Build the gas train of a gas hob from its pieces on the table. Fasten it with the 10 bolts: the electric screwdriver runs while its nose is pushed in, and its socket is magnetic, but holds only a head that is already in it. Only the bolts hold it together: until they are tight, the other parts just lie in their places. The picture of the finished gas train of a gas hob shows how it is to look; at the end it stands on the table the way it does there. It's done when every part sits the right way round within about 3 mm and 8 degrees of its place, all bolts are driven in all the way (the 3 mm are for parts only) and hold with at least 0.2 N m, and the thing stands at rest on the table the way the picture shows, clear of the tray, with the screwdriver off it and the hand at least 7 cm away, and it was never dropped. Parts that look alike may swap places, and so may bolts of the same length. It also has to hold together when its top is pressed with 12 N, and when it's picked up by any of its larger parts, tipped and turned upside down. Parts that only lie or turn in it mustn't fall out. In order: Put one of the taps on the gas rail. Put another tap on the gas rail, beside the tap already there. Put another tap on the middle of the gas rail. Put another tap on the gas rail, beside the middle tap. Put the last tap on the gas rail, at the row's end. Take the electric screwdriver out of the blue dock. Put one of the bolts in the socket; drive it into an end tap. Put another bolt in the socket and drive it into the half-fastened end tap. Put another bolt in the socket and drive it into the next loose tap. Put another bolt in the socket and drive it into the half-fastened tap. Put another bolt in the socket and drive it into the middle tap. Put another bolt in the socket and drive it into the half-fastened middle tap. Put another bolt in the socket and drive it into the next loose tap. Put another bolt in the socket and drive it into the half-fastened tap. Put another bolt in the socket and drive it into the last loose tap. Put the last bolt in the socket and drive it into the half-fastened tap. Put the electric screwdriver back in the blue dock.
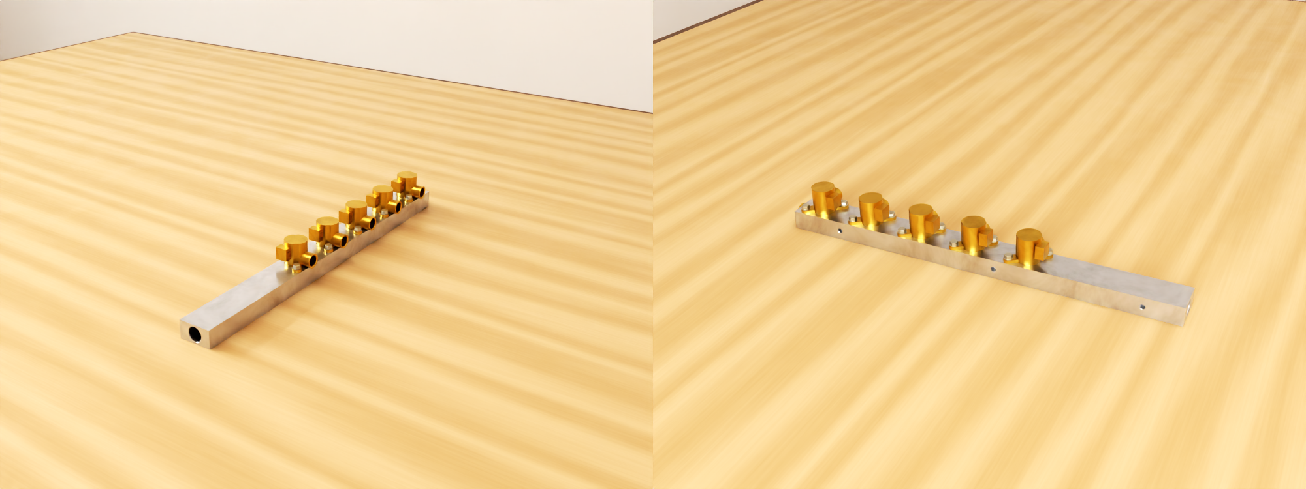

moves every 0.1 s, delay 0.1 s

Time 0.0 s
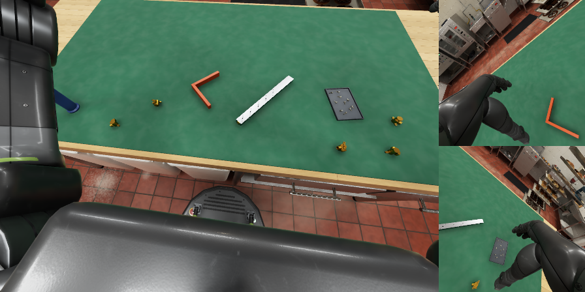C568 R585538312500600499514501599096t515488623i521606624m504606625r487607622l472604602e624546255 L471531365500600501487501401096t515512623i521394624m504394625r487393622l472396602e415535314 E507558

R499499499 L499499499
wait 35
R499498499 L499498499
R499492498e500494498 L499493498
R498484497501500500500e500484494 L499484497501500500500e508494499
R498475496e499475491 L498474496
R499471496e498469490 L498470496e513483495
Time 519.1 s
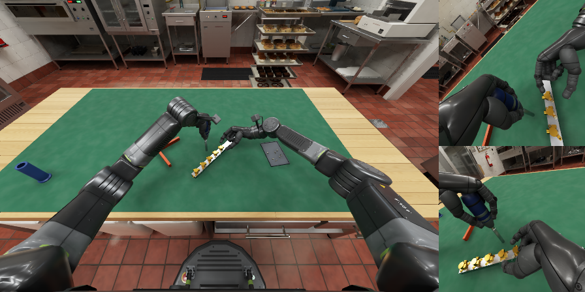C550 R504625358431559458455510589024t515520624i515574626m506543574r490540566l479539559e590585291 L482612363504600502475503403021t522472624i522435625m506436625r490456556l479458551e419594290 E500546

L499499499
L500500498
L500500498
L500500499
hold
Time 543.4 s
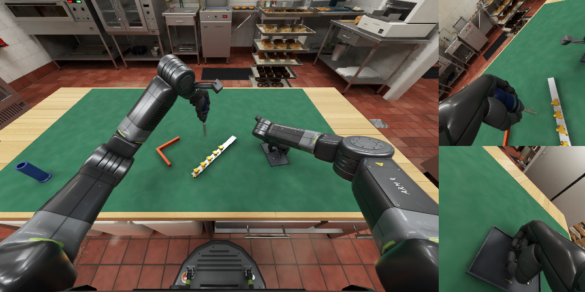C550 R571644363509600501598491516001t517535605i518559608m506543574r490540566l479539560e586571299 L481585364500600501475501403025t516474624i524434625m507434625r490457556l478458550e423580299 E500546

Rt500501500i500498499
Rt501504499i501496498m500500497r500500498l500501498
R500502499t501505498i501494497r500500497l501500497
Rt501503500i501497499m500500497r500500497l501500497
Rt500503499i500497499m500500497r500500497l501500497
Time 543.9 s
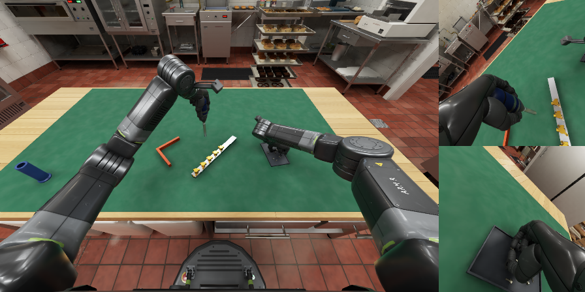C550 R572645364509600501598491516000t518539604i519555606m507543572r490540564l479539558e586571299 L481585364500600501475501403025t516474624i524434625m507434625r490457556l478458550e423580299 E500546

Rt500502500m500500497r500500497
Rt500502500i500497499m500500497r500500497l500500498
R501501498t500503500m500500497r500500497l500500498
Rm500500497l500500498
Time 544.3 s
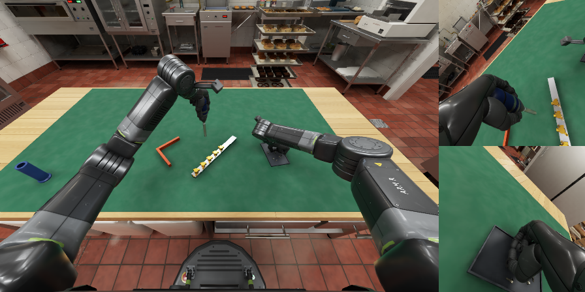C550 R571645364509600501598491516000t518540604i519554606m507543568r490540560l479539555e586571299 L481585364500600501475501403025t516474624i524434625m507434625r490457556l478458550e423580299 E500546

Rm500500497r500501497l500501498
Rt500502500i500498500m500500497
R501502498i500497499m500501498l500501499
Rt501503499i501496499r499501499l500501499
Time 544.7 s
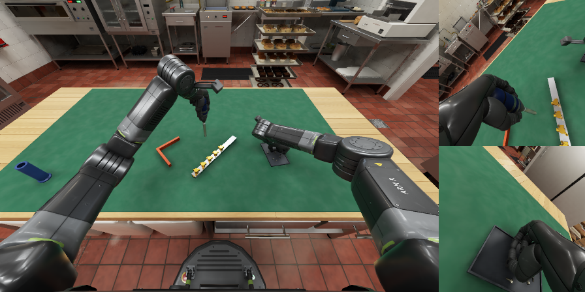C550 R571645364509600501598491516000t518540604i519554606m507543564r491541557l479540552e586571299 L481585364500600501475501403025t516474624i524434625m507434625r490457556l478458550e423580299 E500546

Rm500501499
Rm500501499r499501499l500501499
Rt500504499r500502499
R500502499
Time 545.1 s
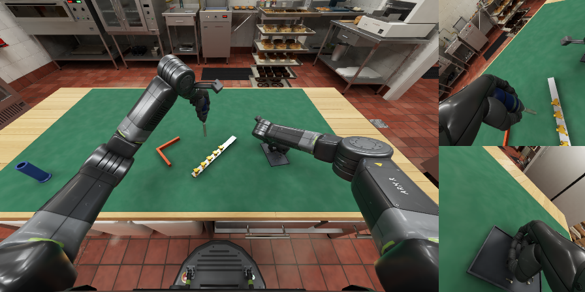C550 R572645364509600501598491516000t518540604i520553606m507545563r490542556l478541551e586571299 L481585364500600501475501403025t516474624i524434625m507434625r490457556l478458550e423580299 E500546

hold
Ri500496498
hold
Re495557478
